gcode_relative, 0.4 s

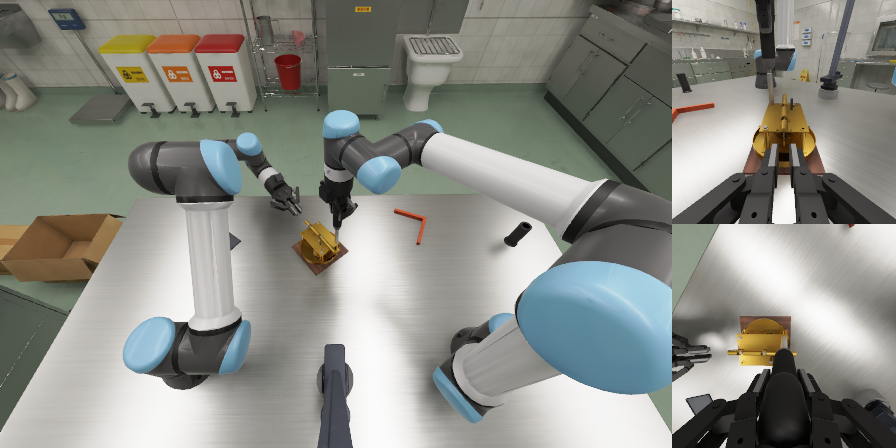R 406 -14 260, 0 2 -100, -78 -63 -1, 35. L 541 141 108, -76 -62 -21, -63 77 0, 12. Camera -86 -1 856, 60 -1 -80, -2 -100 0

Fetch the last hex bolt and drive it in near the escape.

T1 G91 G1 X0.4 Y0.5 Z6.2 A0.0 B0.0 C0.0 S25.1
